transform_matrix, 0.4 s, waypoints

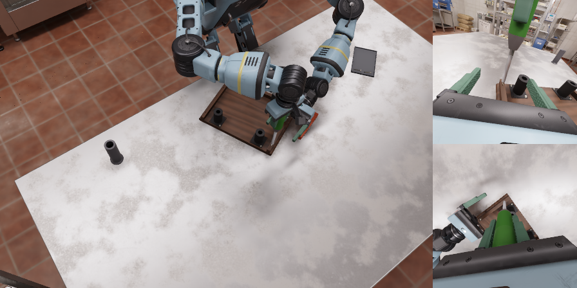R 591 -270 961, -4 0 -100, 2 -100 0, 33. L 583 -227 853, 27 -94 -19, -96 -28 0, 100. Base. Camera 998 -805 1961, -39 28 -88, 57 82 1
right matrix: 0.999 0.018 -0.044 0.591 0.018 -1.000 0.002 -0.270 -0.044 -0.003 -0.999 0.961; gripper: 0.033
left matrix: 0.055 -0.961 0.273 0.583 -0.180 -0.278 -0.944 -0.227 0.982 0.003 -0.188 0.853; gripper: 0.100
base: 0.000 0.000 0.000

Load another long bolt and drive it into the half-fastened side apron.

right matrix: 0.999 0.018 -0.040 0.591 0.018 -1.000 0.002 -0.272 -0.040 -0.002 -0.999 0.951; gripper: 0.000
